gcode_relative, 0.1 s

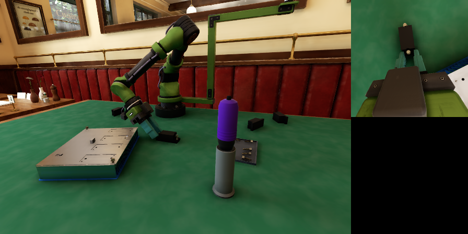R 312 88 23, -3 62 -79, 100 5 0, 25. Camera 831 410 283, -86 -40 -31, -40 91 -4

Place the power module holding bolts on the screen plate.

G91 G1 X0.0 Y0.0 Z2.0 A0.0 B0.0 C0.0 S25.8
